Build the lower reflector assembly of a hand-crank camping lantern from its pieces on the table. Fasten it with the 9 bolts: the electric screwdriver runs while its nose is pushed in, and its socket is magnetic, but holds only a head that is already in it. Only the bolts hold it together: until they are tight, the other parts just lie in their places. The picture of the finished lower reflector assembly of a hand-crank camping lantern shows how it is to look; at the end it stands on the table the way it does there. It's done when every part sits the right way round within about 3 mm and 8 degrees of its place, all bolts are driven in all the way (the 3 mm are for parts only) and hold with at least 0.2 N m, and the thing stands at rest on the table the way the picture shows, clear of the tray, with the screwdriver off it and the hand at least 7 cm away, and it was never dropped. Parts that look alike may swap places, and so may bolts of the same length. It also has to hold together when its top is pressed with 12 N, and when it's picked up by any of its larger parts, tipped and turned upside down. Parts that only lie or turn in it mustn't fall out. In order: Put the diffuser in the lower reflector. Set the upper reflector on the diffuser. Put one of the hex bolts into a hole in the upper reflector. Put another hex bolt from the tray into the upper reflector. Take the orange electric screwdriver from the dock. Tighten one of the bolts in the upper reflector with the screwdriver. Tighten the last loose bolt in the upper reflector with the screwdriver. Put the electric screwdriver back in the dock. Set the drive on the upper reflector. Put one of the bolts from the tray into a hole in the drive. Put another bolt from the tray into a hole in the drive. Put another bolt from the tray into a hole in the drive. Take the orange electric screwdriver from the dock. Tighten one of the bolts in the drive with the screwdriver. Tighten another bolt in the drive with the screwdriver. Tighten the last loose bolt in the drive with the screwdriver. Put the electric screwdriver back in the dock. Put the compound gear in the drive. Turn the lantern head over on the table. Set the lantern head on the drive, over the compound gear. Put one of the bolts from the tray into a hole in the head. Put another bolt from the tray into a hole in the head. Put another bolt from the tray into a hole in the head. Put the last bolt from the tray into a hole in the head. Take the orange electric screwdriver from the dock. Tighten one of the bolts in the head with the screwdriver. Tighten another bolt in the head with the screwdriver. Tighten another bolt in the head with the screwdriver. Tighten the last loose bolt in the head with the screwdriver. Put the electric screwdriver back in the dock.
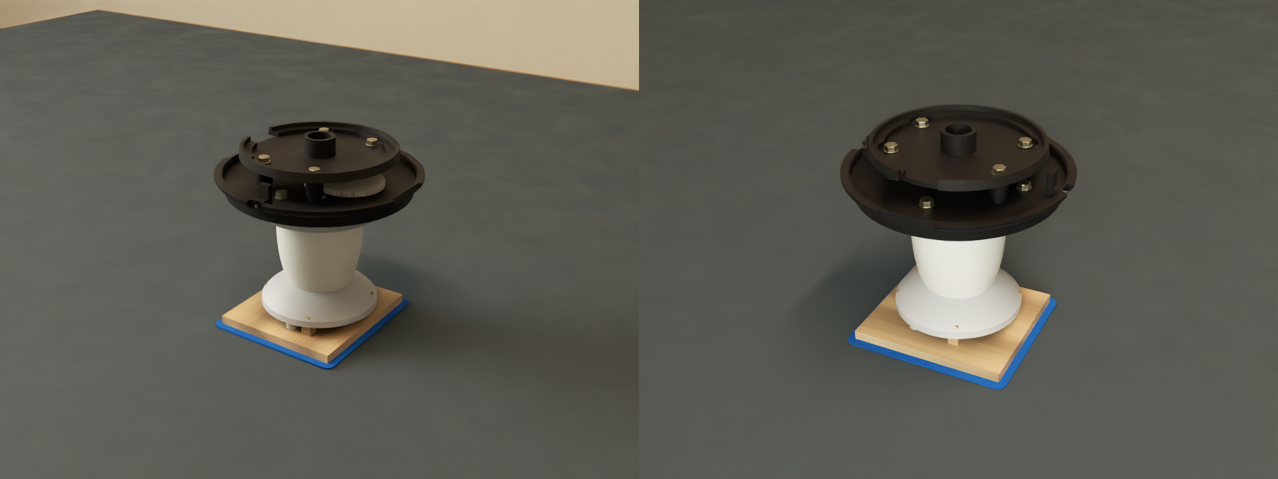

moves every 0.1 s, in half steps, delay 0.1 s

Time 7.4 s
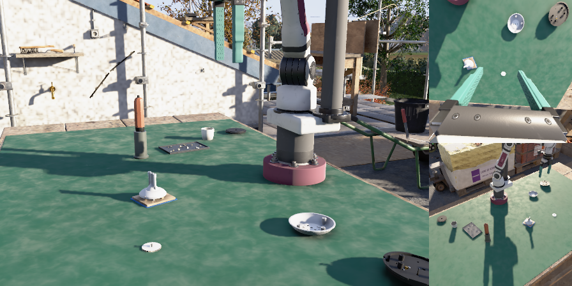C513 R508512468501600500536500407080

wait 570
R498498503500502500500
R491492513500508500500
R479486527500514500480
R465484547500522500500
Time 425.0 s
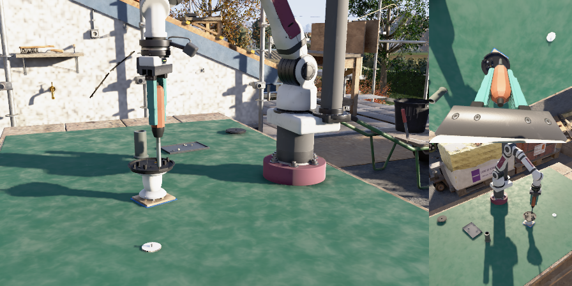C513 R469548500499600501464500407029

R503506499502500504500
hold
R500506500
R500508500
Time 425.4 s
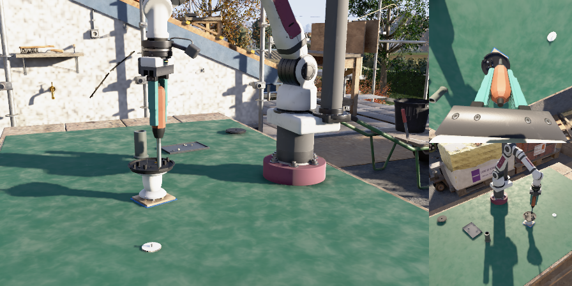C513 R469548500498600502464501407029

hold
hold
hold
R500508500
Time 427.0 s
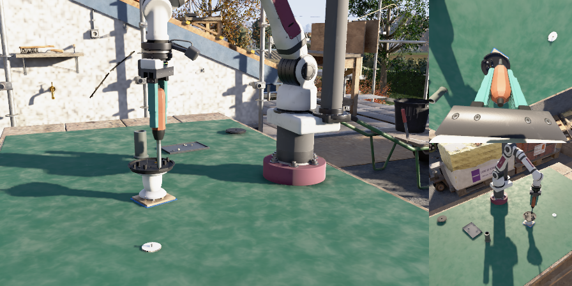C513 R469549500498600502464501407029

R500508500
hold
hold
hold
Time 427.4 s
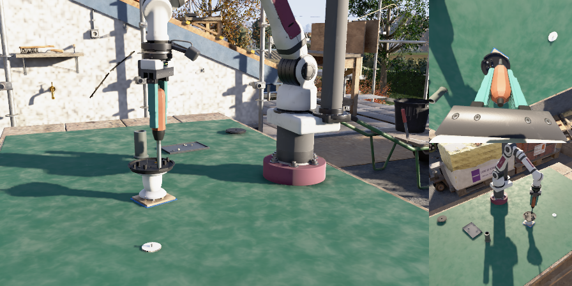C513 R469549500498600502464501407029

hold
hold
hold
hold
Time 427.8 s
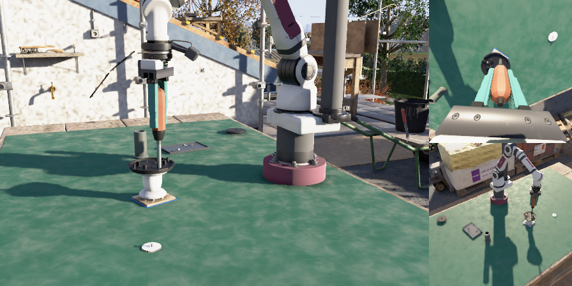C513 R469549500498600502464501407029

hold
R500508500
hold
hold
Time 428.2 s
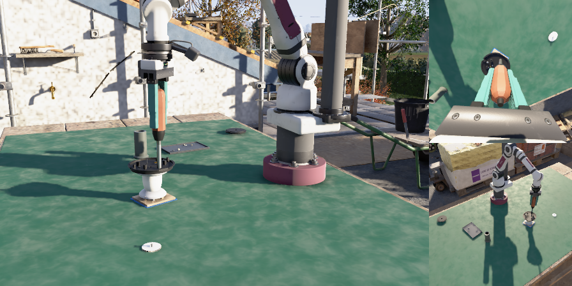C513 R469550500498600502464501407029

hold
hold
hold
R500508500
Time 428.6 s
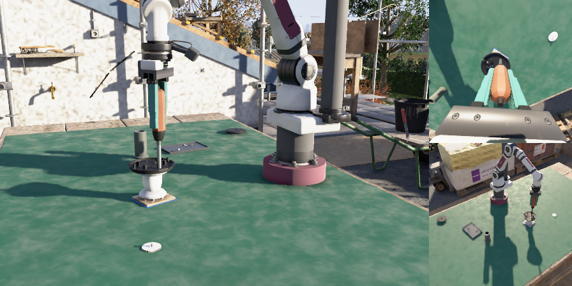C513 R469550500498600502464501407029

hold
hold
hold
hold
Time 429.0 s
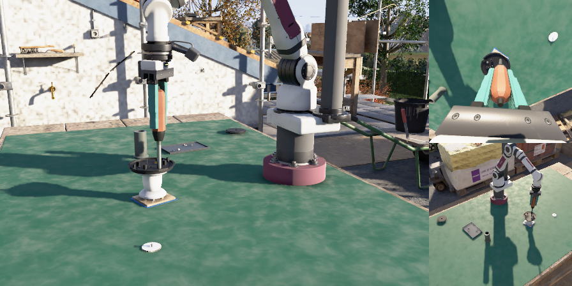C513 R469550500498600502464501407029

hold
hold
hold
hold
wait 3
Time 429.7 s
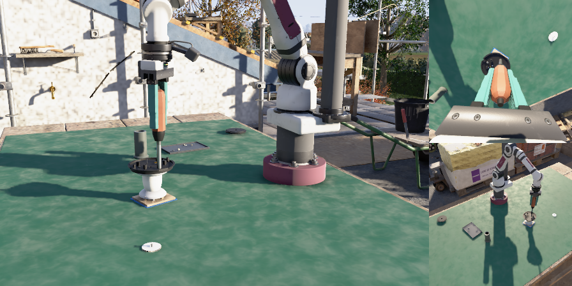C513 R469550500498600502464501407029

hold
hold
hold
hold
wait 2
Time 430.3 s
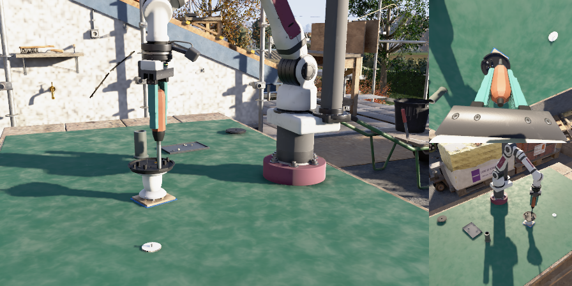C513 R469550500498600502464501407029

hold
hold
hold
hold
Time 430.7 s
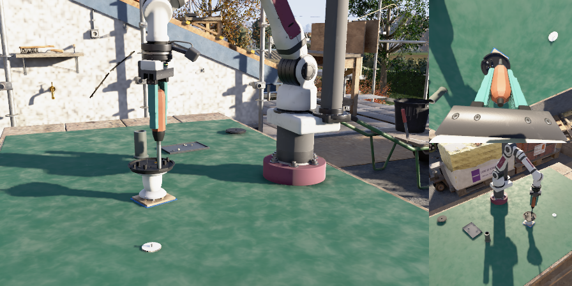C513 R469550500498600502464501407029

hold
hold
hold
hold
hold
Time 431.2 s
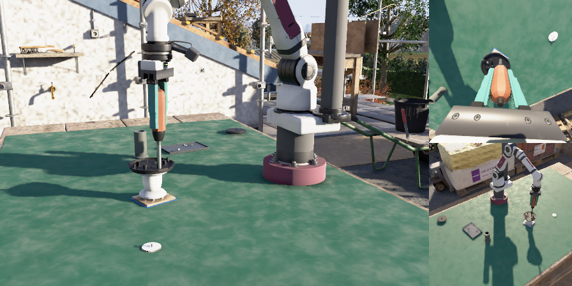C513 R469550500498600502464501407029

hold
hold
hold
hold
hold
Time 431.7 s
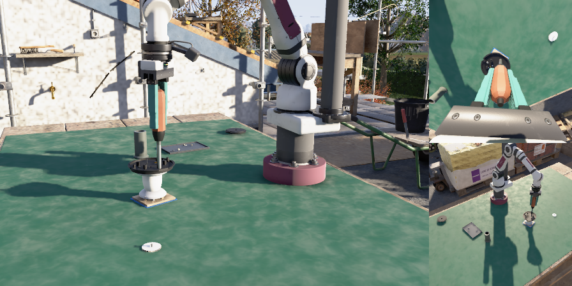C513 R469550500498600502464501407029

hold
hold
hold
hold
hold
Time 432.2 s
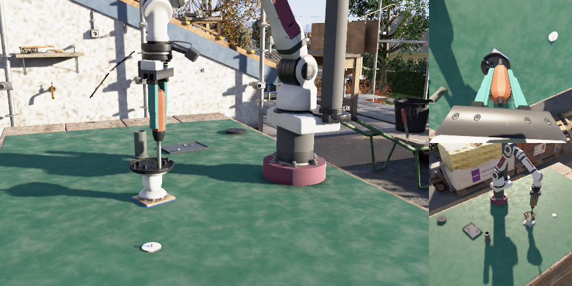C513 R469550500498600502464501407029

hold
hold
hold
hold
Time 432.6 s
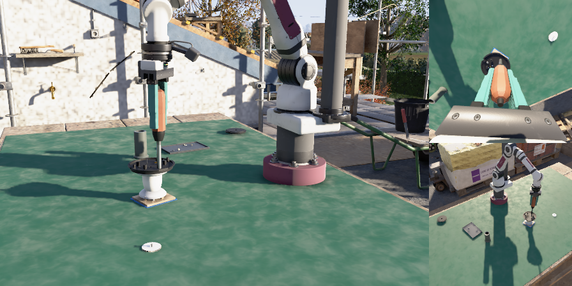C513 R469550500498600502464501407029

hold
hold
R501504503494500501500
R502498508490500500500
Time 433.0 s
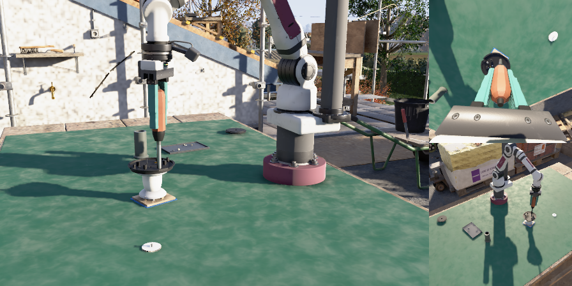C513 R469550500497600501464500407029

R501498516483498500500
R501502523476498500500
R502504528470500501500
R502506533466500501500
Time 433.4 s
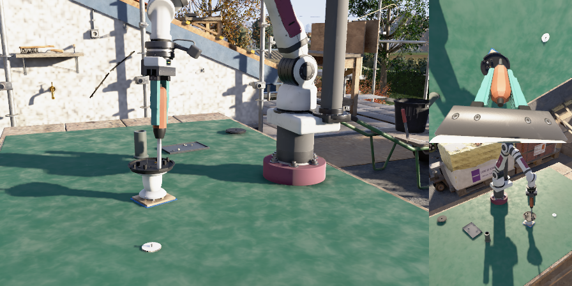C513 R470549505496598483465482408029

R503508534464500499500
R505510532467500499500
R502508528476500500500
R501506523484500501500
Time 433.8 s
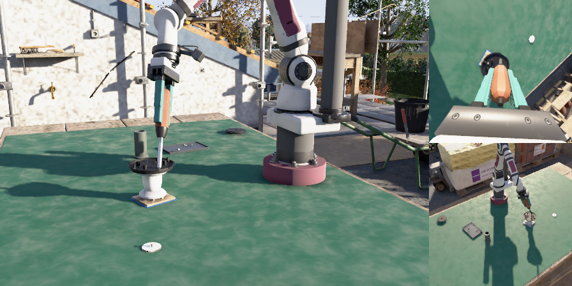C513 R470551512495591458466459415029

R501500516493500500500
R500492510501500498500
R501488506
R501484503504500501500
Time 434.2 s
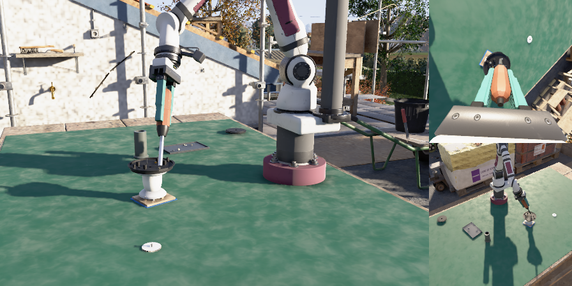C513 R470550514496590456465458416029

R504480501508504503500
R509476501515508506500
R513476502526514508500
R518478502534518511500
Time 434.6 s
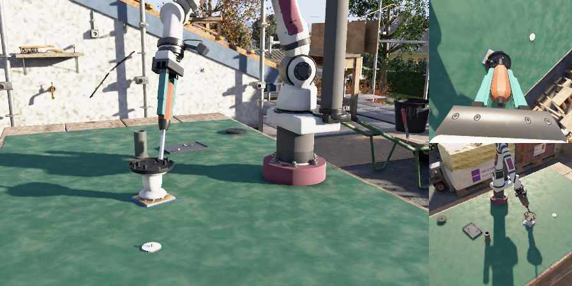C513 R472546515490594468462467414029

R519486501534520511500
R516492501528516509500
R512498501519512508500
R506500499511506505500
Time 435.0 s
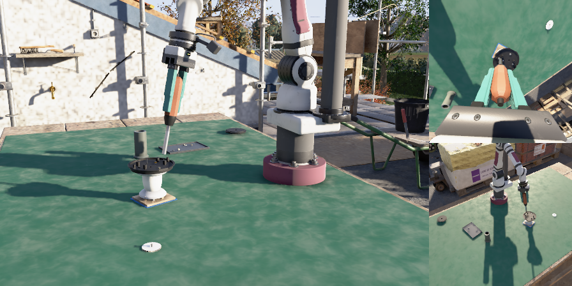C513 R475544515480598491454482413029

R501502498503502502500
hold
hold
hold
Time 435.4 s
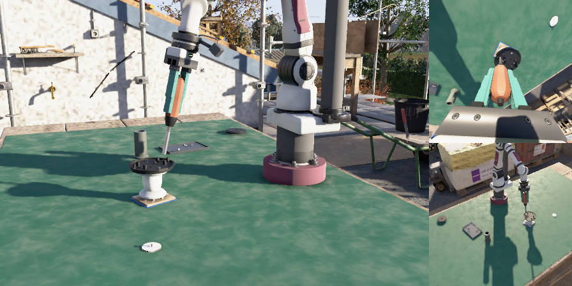C513 R475544515479597492453483413029

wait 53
R500500500
R500502500
R500504500
R501506498
R501506498
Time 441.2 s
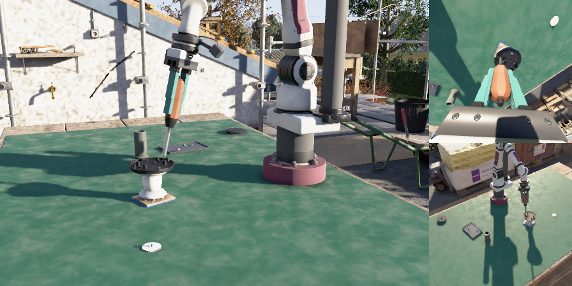C513 R475546515479597492453483413029

R500504500500498500500
R500504500
R499504497501500498500
R499504497
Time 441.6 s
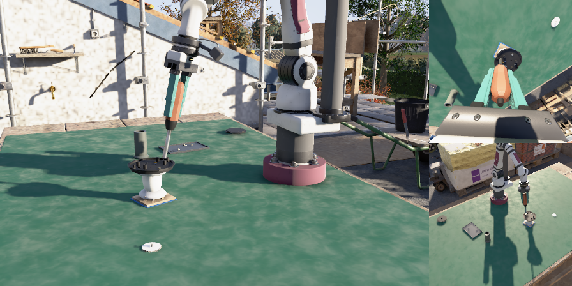C513 R475547514480598493453484413029

R498506499
hold
hold
R494498498502500494500
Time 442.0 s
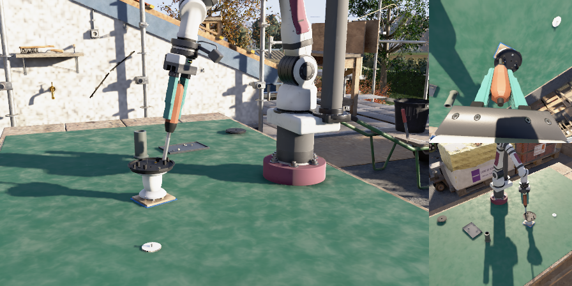C513 R475548514480598493453484413029

R489498495505500486500
R485496494507500483500
R482496495507500483500
R482498495507500483500
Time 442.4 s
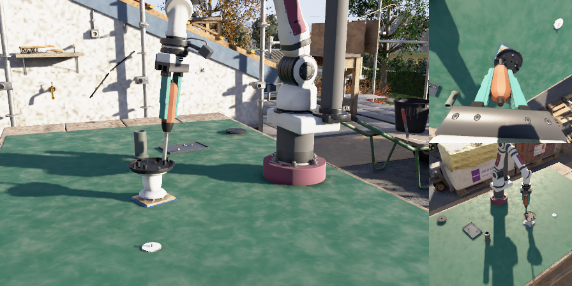C513 R472547513492600497452493413029

R483500493506500485500
R487502494504500491500
R494500498
hold
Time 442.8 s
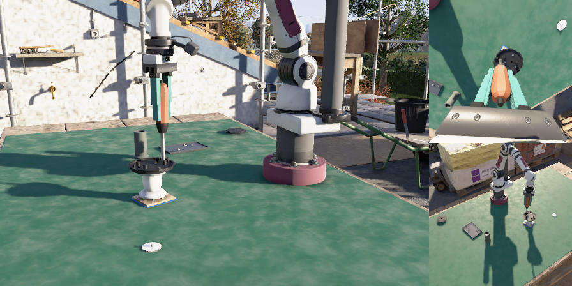C513 R470548512500600500452500412029

hold
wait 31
R500502500
R500506500
R500508500500500500500
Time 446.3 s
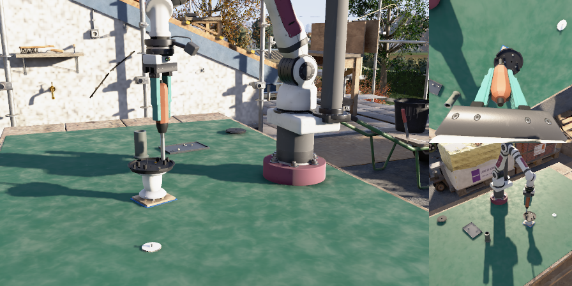C513 R470548512499600500452500412029

R500508500
R500508500
hold
hold
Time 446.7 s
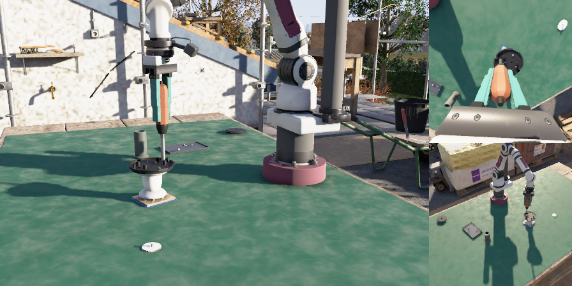C513 R470549512500600500452500412029

R500508500
hold
hold
R500508500
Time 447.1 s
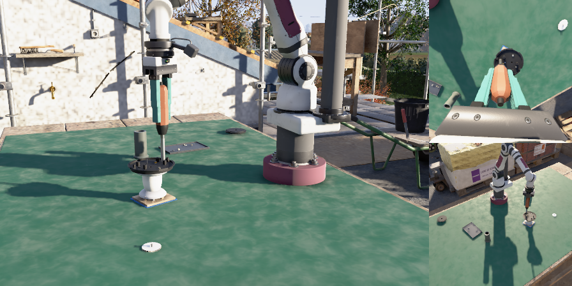C513 R470549512500600500452500412029

hold
hold
hold
R500508500
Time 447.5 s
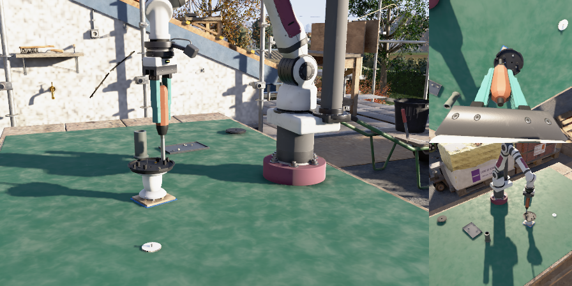C513 R470549512500600500452500412029

hold
hold
hold
R500508500
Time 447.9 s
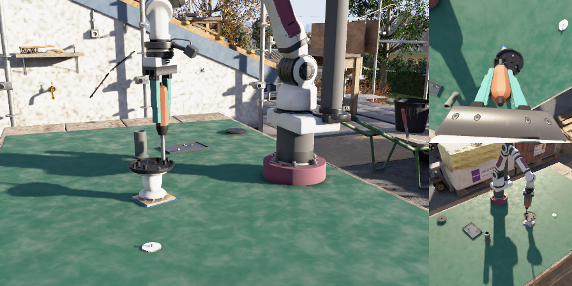C513 R470549512500600500452500412029

hold
hold
hold
R500508500
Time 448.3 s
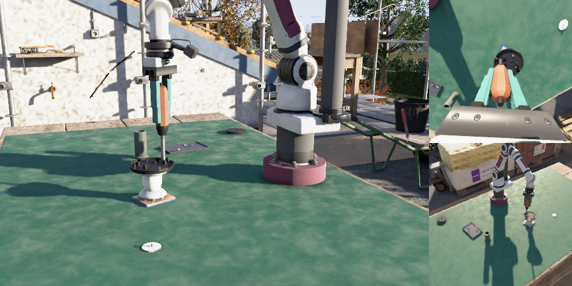C513 R470549512500600500452500412029

hold
hold
R500508500
hold
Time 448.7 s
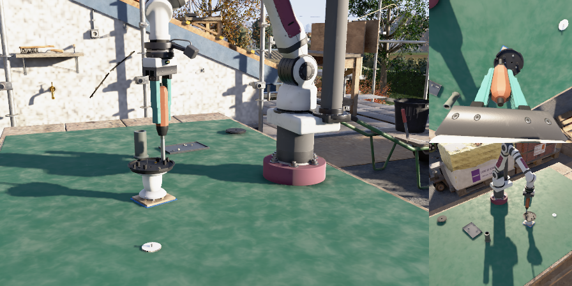C513 R470549512500600500452500412029

hold
R500508500
hold
R500510500
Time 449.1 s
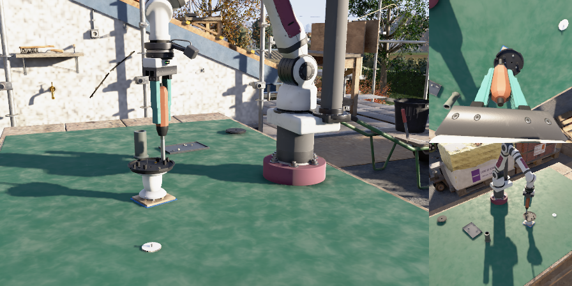C513 R470550512500600500452500412029

hold
R500508500
hold
hold
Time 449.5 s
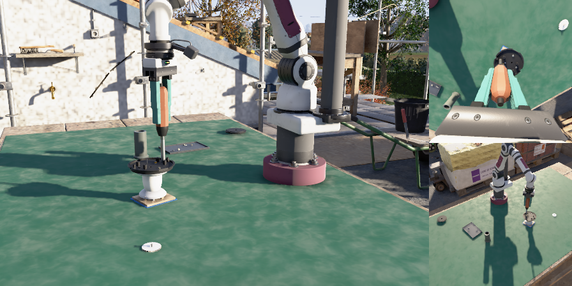C513 R470550512500600500452500412029

R500508500
hold
hold
R500508500
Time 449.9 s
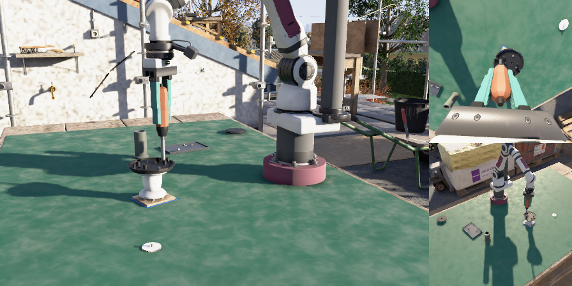C513 R470550512500600500452500412029

hold
hold
hold
hold
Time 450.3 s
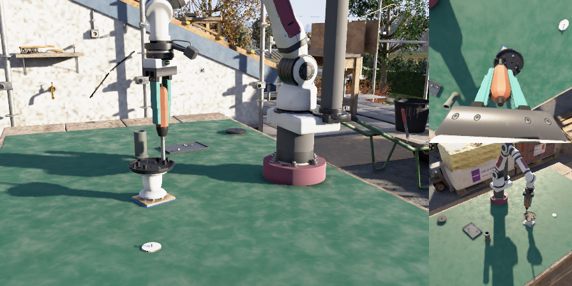C513 R470550512500600500452500412029

hold
hold
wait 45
R499506497503500499500
R497500493508500496500
